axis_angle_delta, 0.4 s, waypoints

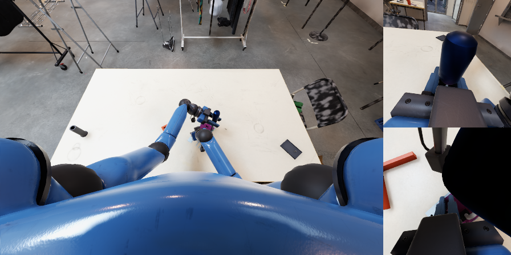R 448 -26 32, 47 19 -86, 37 -93 0, 9. L 470 -159 141, -32 -88 -34, -94 34 0, 35. Base. Head 0 63. Camera 91 0 822, 45 0 -89, 0 -100 0

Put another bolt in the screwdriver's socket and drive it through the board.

right position: 0.0 -0.1 -0.7; rotation: -0.04 0.87 -0.50 1.0; gripper: 1.0
left position: 0.1 0.0 -0.3; rotation: -0.15 0.25 0.96 0.5; gripper: 0.1
base: 0.1 0.1 0.0
head: 0.1 0.0
